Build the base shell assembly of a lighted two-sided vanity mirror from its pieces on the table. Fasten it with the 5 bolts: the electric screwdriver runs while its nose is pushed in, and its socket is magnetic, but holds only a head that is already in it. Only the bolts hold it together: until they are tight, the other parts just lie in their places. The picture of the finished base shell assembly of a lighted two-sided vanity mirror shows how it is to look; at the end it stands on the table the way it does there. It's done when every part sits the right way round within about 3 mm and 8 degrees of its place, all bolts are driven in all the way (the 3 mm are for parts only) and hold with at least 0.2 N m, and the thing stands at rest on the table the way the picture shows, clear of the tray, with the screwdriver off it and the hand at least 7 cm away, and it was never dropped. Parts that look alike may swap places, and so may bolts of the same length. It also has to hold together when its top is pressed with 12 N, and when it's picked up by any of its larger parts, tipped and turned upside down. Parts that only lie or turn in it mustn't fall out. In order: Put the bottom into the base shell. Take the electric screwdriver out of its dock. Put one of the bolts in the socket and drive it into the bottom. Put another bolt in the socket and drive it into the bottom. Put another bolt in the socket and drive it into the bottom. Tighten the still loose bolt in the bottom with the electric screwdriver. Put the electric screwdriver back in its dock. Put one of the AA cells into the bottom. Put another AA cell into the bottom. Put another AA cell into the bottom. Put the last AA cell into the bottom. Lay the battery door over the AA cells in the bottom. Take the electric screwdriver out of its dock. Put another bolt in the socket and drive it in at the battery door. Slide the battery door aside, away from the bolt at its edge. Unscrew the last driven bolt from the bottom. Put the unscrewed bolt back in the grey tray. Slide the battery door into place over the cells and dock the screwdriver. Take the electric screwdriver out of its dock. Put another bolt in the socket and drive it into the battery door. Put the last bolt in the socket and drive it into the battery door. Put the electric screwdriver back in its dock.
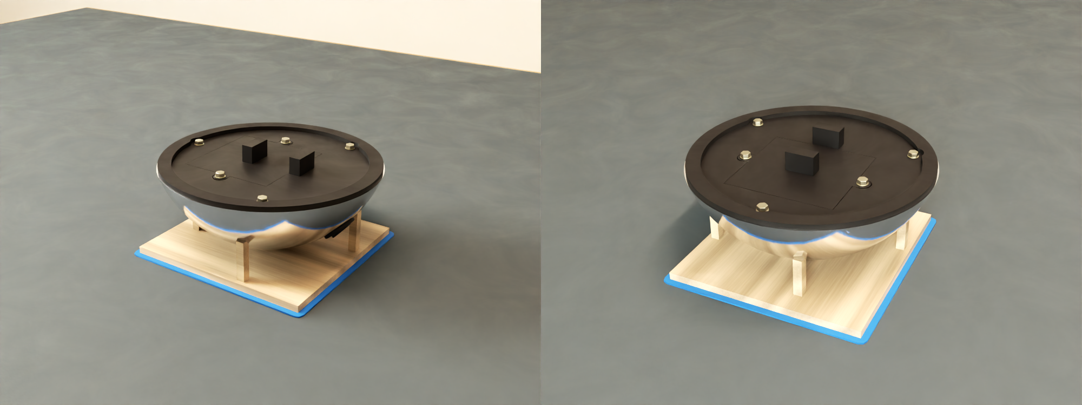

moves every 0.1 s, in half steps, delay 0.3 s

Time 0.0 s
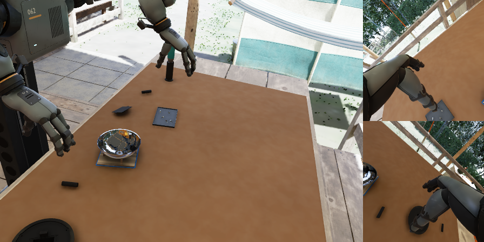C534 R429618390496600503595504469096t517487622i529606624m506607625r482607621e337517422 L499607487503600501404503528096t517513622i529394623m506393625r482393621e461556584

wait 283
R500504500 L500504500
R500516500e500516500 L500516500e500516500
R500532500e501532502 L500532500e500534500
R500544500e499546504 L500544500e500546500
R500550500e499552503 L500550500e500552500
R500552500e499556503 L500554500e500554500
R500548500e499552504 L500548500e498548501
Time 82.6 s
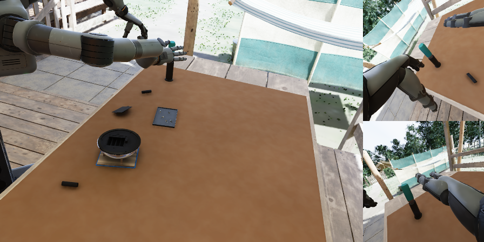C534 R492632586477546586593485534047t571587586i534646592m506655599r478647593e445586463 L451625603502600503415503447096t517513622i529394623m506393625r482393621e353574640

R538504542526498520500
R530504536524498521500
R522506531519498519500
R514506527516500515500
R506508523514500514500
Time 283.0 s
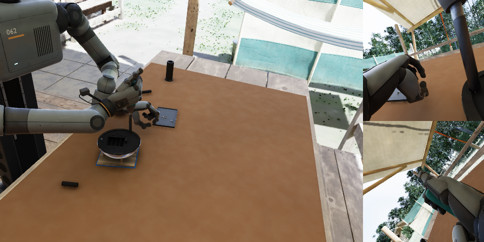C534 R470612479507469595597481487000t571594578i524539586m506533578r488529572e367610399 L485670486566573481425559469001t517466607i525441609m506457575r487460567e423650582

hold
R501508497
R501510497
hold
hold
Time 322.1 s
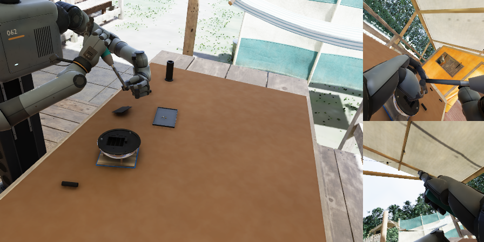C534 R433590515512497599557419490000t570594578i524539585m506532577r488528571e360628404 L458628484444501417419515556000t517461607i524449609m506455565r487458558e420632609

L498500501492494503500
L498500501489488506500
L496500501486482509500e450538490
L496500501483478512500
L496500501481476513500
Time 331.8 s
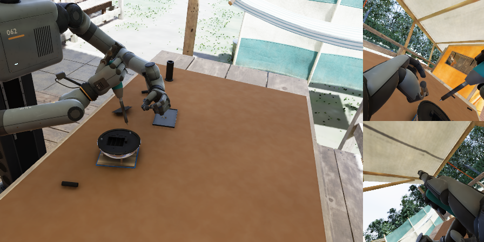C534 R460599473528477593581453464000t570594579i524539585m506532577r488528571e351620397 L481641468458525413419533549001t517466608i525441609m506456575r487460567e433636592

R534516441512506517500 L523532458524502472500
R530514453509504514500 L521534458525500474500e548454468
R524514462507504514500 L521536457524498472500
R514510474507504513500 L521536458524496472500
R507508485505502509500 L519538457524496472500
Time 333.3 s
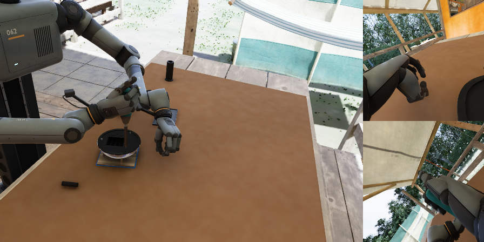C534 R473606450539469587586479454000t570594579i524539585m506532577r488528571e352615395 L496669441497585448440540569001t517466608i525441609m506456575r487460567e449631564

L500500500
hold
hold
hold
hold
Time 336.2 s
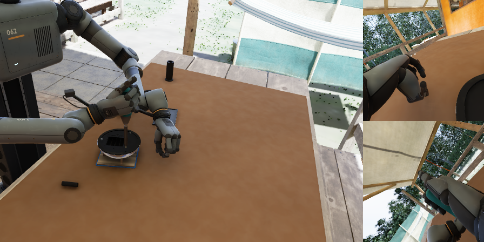C534 R473606451539469587586479454000t570594579i524539585m506532577r488528571e352615395 L496669441500587451440539569001t517466608i525441609m506456575r487460567e448633562

R497508499
R498508501
R500506500
hold
hold
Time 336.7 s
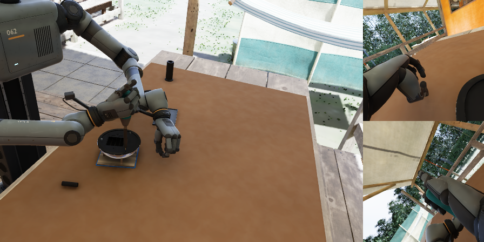C534 R473608450539469587587480454000t570594579i524539585m506532577r488528571e351616395 L496669441500587451440539569001t517466608i525441609m506456575r487460567e448633562

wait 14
R499498503
R500498500
hold
R502498499
hold
hold
hold
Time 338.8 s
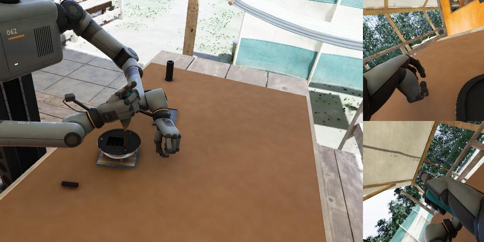C534 R474609450539469587587480454000t570594579i524539585m506532577r488528571e352616395 L496669441500587451440539569001t517466608i525441609m506456575r487460567e448633562

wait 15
R497500499
hold
R500500500
hold
hold
hold
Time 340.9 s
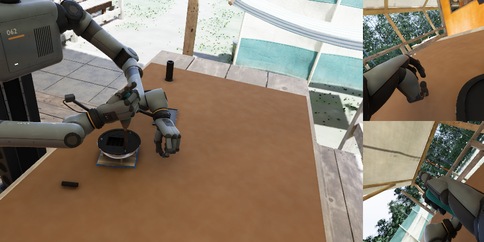C534 R474610449539469587587480454000t570594579i524539585m506532577r488528571e352616395 L496669441500587451440539569001t517466608i525441609m506456575r487460567e448633562

R498498501
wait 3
R498500501
R498502501
hold
R501504502
R500506500
R500498500
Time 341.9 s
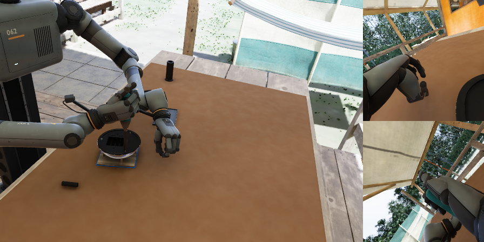C534 R473610449539469587587480454000t570594579i524539585m506532577r488528571e352616395 L496669441500587451440539569001t517466608i525441609m506456575r487460567e448633562

hold
hold
hold
hold
hold
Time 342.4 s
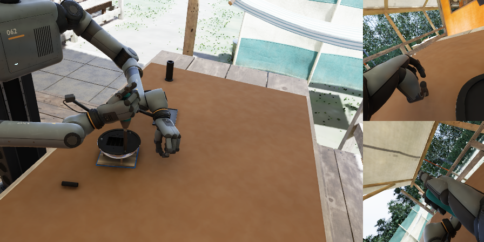C534 R474610450539469587587480454000t570594579i524539585m506532577r488528571e352616395 L496670441500587451440539569001t517466608i525441609m506456575r487460567e448633562

hold
hold
hold
hold
hold
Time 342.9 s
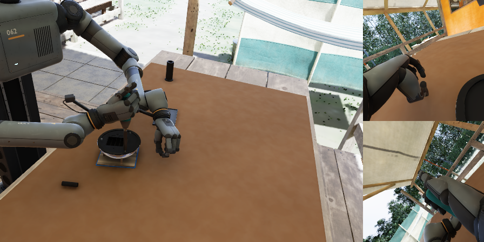C534 R474610449539469587587480454000t570594579i524539585m506532577r488528571e352616395 L496669441500587451440539569001t517466608i525441609m506456575r487460567e448633562

R501498502
R504498505
hold
R499498504
R497498503r500501494
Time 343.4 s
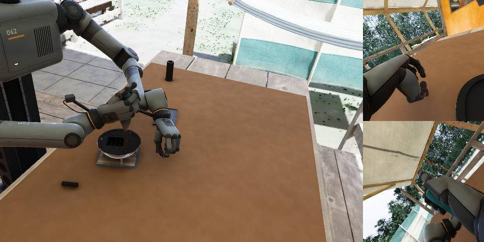C534 R474610450539469587587480454000t570594579i524539585m506532577r488528571e352616395 L496669441500587451440539569001t517466608i525441609m506456575r487460567e448633562

R496498501
R496500499
R497500499
R499500498
R499498498
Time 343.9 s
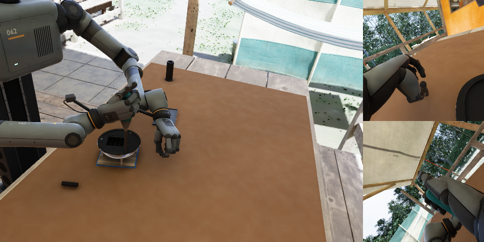C534 R474610450539469587587480454000t570594579i524539585m506532577r488528571e352617396 L496669441500587451440539569001t517466608i525441609m506456575r487460567e448633562

R499498498
R501498497
R502500499
R503500501
R503500503
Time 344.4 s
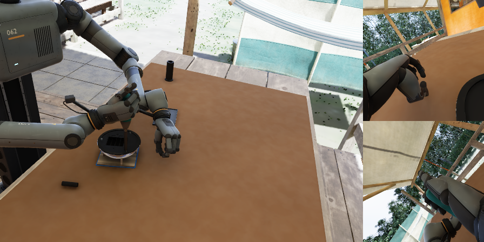C534 R474610449539469587587480454000t570594579i524539585m506532577r488528571e352617395 L496669441500587451440539569001t517466608i525441609m506456575r487460567e448633562

hold
R499500503
R496500501
R496498501
hold
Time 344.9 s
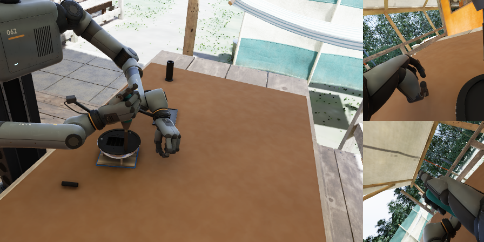C534 R474611450539469587587480454000t570594579i524539585m506532577r488528571e352617396 L496669441500587451440539569001t517466608i525441609m506456575r487460567e448633562

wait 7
R498500501
R499502503
R501504502
hold
R500502500
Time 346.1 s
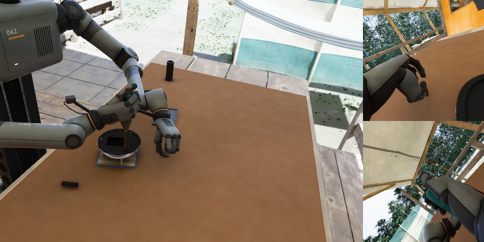C534 R474611450539469587587480454000t570594579i524539585m506532577r488528571e352617396 L496669441500587451440539569001t517466608i525441609m506456575r487460567e448633562

hold
R500498500
hold
hold
hold
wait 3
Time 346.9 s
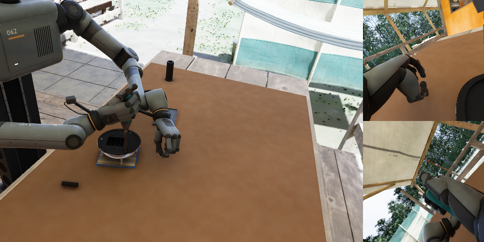C534 R474611450539469587587480454000t570594579i524539585m506532577r488528571e352617396 L496669441500587451440539569001t517466608i525441609m506456575r487460567e448633562

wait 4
R498500501
R498504501
R498508501
R500510500
hold
R502510499
hold
R499510498
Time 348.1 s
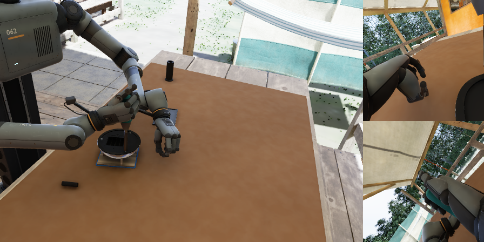C534 R474612450539469587587480454000t570594579i524539585m506532577r488528571e352617396 L496669441500587451440540569001t517466608i525441609m506456575r487460567e448633562

R499510498
hold
R499512498
hold
hold
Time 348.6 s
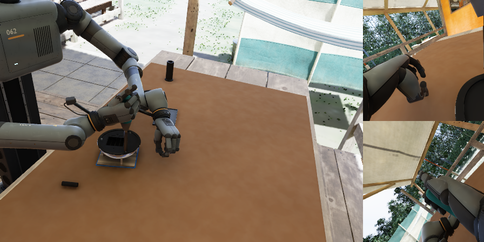C534 R474612450539470587587480454000t570594579i524539585m506532577r488528571e352617396 L496669441500587450440540569001t517466608i525441609m506456575r487460567e448633562

R501510497
R501512497
hold
hold
hold
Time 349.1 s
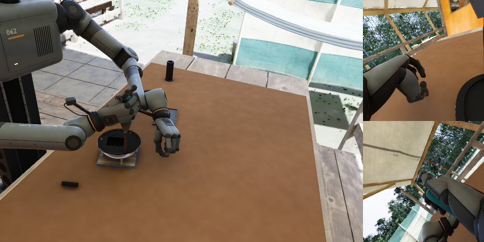C534 R474613450539470587587479455000t570594579i524539585m506532577r488528571e352617396 L496669441500587450440540569001t517466608i525441609m506456575r487460567e448633562

R501512497
hold
hold
hold
R499512498
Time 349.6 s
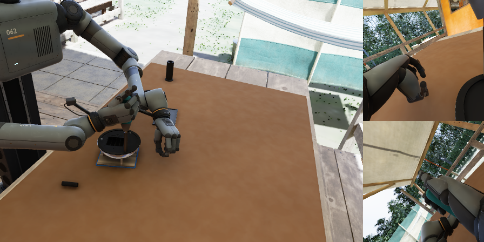C534 R474613450539470587587479455000t570594579i524539585m506532577r488528571e352617396 L496669441500587450440540569001t517466608i525441609m506456575r487460567e448633562

hold
R501512497
R501512497
hold
hold
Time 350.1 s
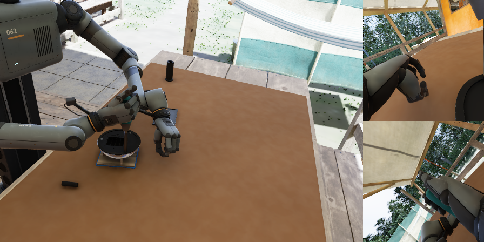C534 R474613450539470587587479455000t570594579i524539585m506532577r488528571e352617396 L496669441500587450440540569001t517466608i525441609m506456575r487460567e448633562

hold
R501512497
hold
hold
R499512498
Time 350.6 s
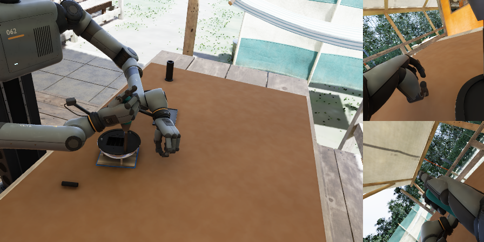C534 R474613450539470587587479455000t570594579i524539585m506532577r488528571e352617396 L496669441500587450440540569001t517466608i525441609m506456575r487460567e448633562

hold
hold
R501512496
hold
R501512497
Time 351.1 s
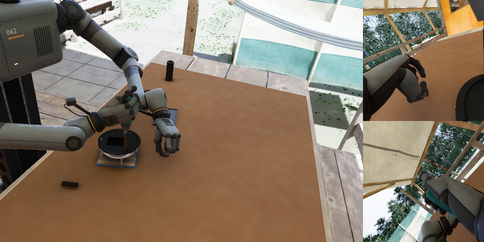C534 R474613450539470587587479455000t570594579i524539585m506532577r488528571e352617396 L496669441500587450440540569001t517466608i525441609m506456575r487460567e448633562

hold
hold
R499512498
hold
hold
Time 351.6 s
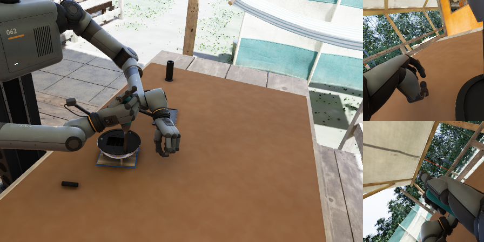C534 R474614450539470587587480455000t570594579i524539585m506532577r488528571e353617396 L496669441500587450440540569001t517466608i525441609m506456575r487460567e448633562

R501514497
Rm500501492r500501494
R501512497i500499492
hold
hold
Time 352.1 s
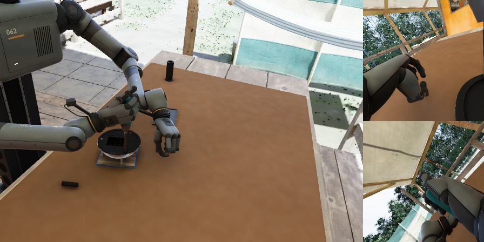C534 R474614450538470587587479455000t570594579i524539585m506532577r488528571e353617396 L496669441500587450440540569001t517466608i525441609m506456575r487460567e448633562

hold
hold
hold
hold
hold
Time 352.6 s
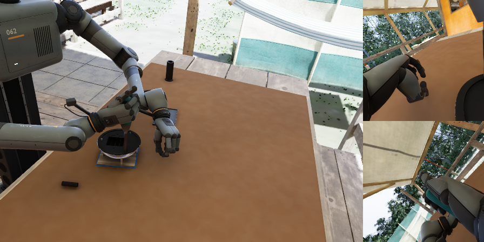C534 R474614450539470587587479455000t570594579i524539585m506532577r488528571e353617396 L496669441500587450440540569001t517466608i525441609m506456575r487460567e448633562

hold
hold
hold
hold
hold
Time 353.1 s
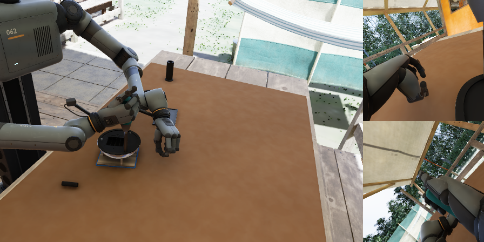C534 R474614450539470587587479455000t570594579i524539585m506532577r488528571e353617396 L496669441500587450440540569001t517466608i525441609m506456575r487460567e448633562

hold
R501506497
R501502497
R499498498
R499496498
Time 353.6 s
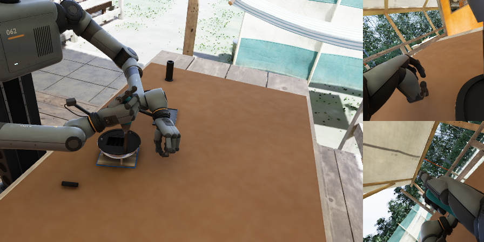C534 R474614450539470587587479455000t570594579i524539585m506532577r488528571e353617396 L496669441500587450440540569001t517466608i525441609m506456575r487460567e448633562

R499492498
R500488500
R498484501
R498482501
R498490501
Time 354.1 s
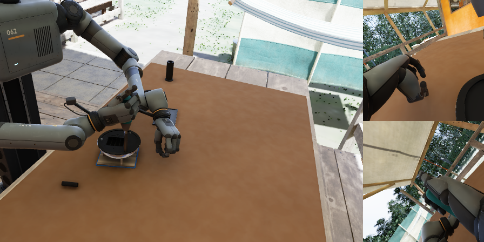C534 R474612450539469587587480454000t570594579i524539585m506532577r488528571e352617396 L496670441500587451440539569001t517466608i525441609m506456575r487460567e448633562

hold
hold
hold
hold
hold
